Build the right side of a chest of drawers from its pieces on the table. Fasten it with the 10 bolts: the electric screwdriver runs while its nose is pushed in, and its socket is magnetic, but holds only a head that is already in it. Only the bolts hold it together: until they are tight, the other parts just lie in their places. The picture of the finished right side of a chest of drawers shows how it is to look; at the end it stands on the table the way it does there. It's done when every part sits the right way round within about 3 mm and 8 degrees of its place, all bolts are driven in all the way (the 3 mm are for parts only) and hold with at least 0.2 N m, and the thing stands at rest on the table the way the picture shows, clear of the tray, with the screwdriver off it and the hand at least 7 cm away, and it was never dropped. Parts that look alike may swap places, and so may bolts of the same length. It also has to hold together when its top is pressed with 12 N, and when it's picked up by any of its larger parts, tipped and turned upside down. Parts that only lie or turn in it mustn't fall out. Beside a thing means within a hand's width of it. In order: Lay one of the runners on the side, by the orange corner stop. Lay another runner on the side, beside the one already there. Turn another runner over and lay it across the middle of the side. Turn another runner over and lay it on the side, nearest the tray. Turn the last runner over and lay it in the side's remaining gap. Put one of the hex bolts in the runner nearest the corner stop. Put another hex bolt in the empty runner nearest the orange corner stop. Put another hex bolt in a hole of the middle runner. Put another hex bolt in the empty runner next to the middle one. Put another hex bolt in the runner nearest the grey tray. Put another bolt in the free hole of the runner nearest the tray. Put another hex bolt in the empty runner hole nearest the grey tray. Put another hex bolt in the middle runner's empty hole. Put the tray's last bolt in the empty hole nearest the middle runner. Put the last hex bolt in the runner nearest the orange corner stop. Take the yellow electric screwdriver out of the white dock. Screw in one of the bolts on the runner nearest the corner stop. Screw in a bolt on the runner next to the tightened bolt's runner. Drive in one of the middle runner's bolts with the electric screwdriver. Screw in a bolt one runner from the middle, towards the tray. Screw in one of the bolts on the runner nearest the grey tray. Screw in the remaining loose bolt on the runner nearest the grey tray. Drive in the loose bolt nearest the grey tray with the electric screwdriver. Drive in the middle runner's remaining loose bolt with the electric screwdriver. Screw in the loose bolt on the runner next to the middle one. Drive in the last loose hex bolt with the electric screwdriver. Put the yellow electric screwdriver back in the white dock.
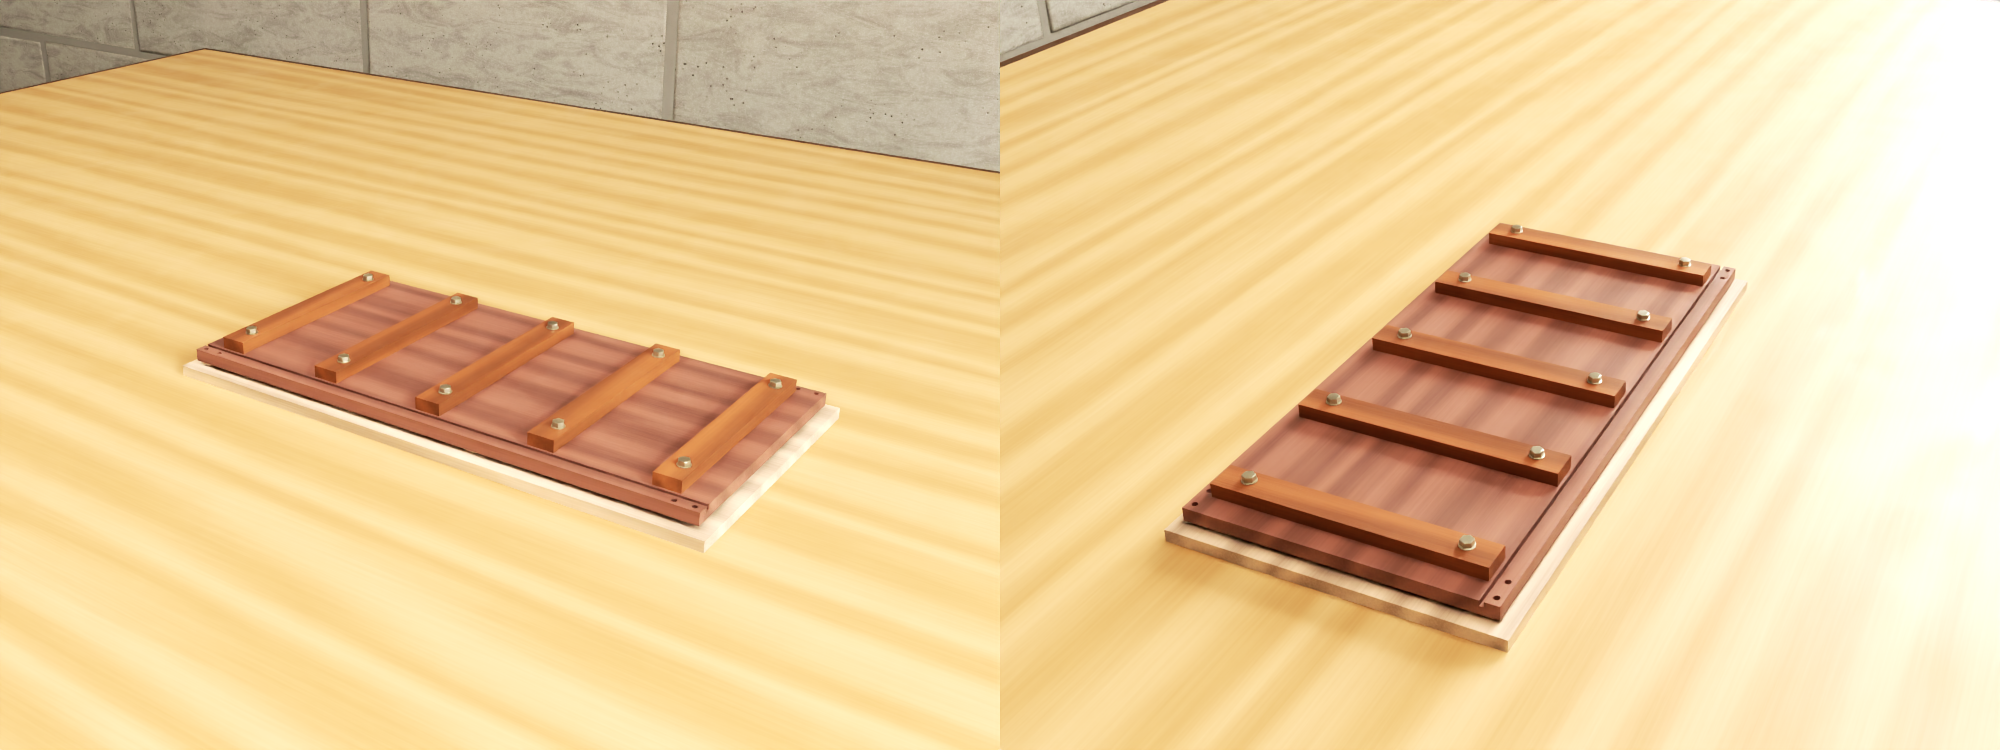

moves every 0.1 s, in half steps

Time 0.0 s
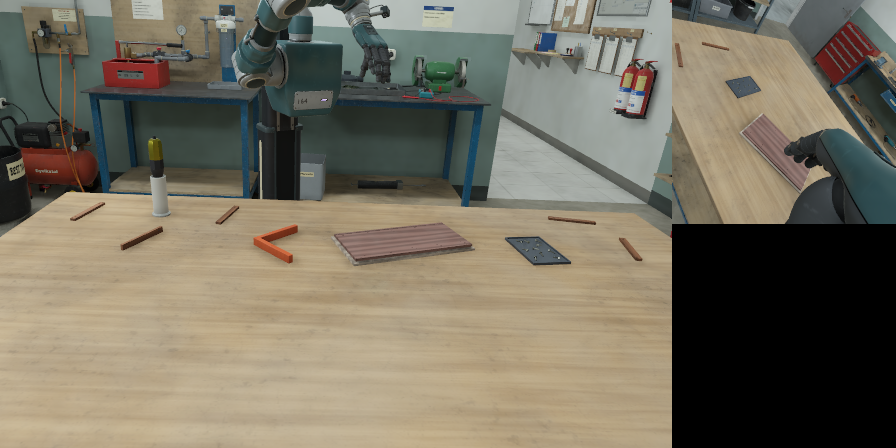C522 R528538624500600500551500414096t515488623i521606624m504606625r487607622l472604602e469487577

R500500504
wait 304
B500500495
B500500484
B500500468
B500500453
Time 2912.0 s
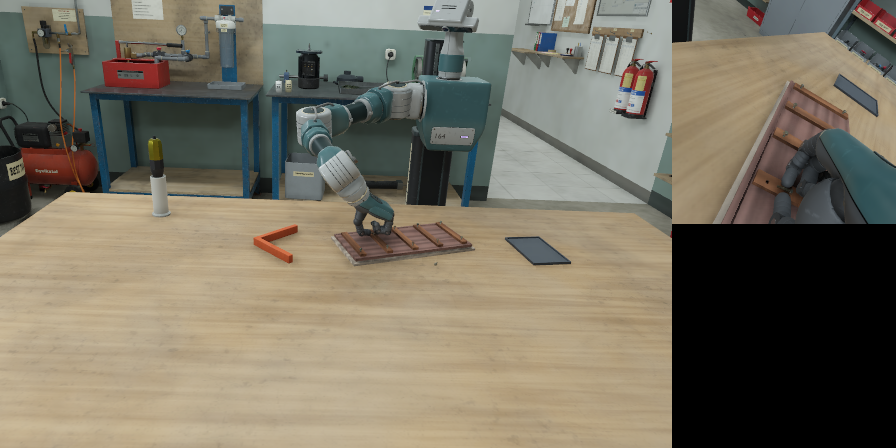C522 R526625540498599515596497529000t518536606i519558607m507543574r490540566l479539560e488570600

hold
hold
hold
hold
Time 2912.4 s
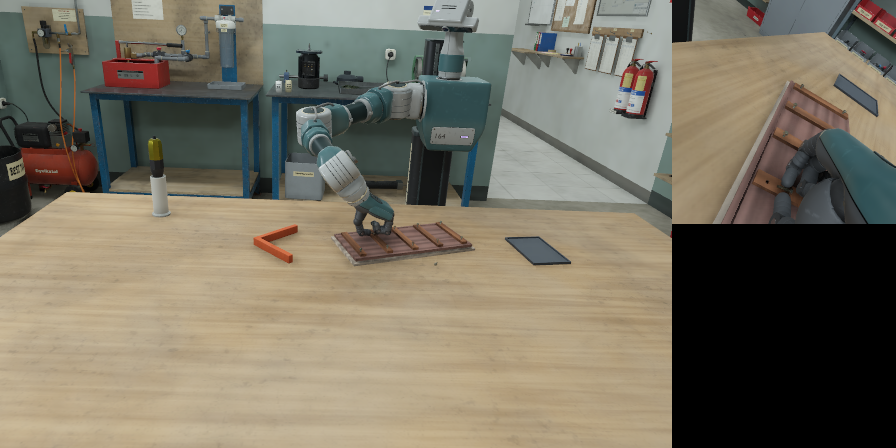C522 R526625540498599515596497529000t518536606i519558607m507543574r490540566l479539560e488570600

hold
hold
hold
hold
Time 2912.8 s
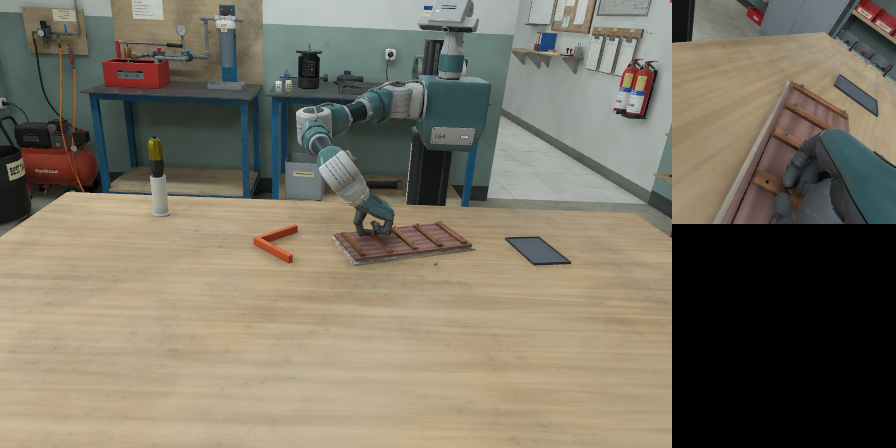C522 R526625540498599515596497529000t518536606i519558607m507543574r490540566l479539560e488570600

hold
hold
hold
hold
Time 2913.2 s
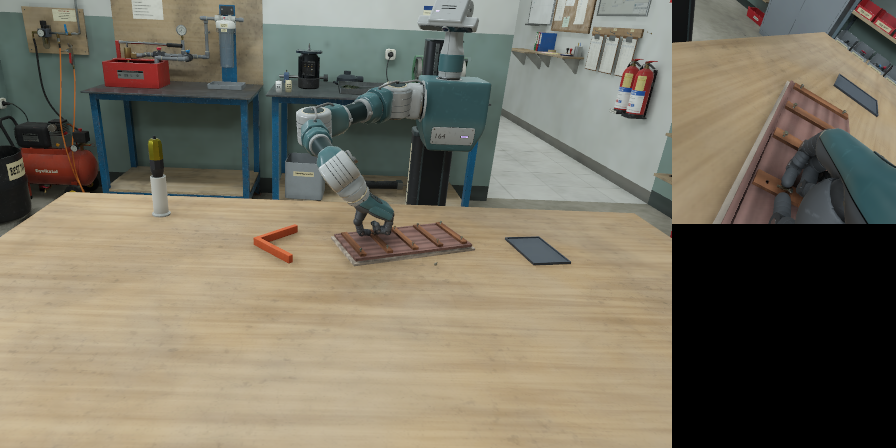C522 R526625540498599515596497529000t518536606i519558607m507543574r490540566l479539560e488570600

hold
hold
hold
hold
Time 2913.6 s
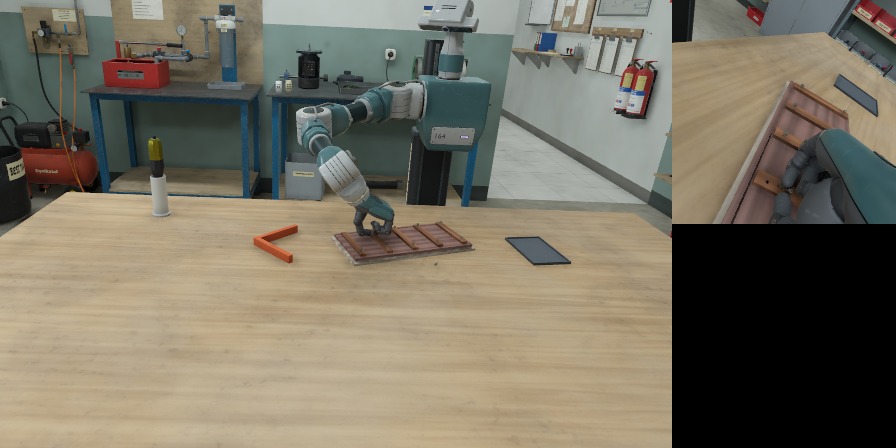C522 R526625540498599515596497529000t518536606i519558607m507543574r490540566l479539560e488570600

hold
hold
hold
hold
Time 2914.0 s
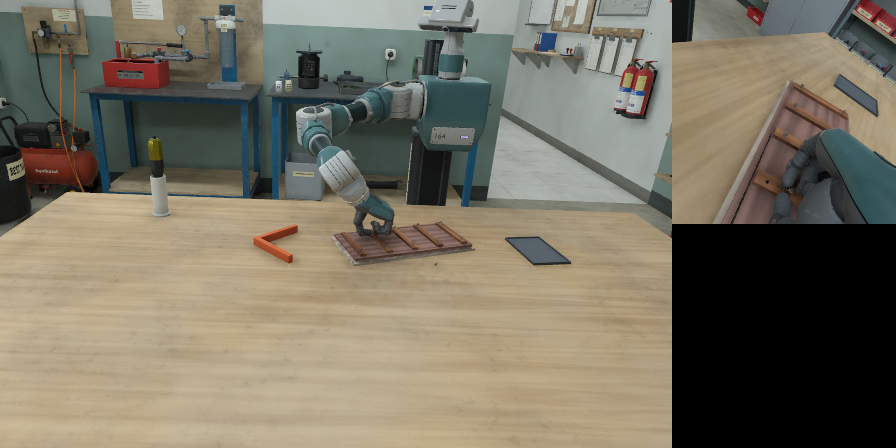C522 R526625540498599515596497529000t518536606i519558607m507543574r490540566l479539560e488570600

hold
hold
hold
hold
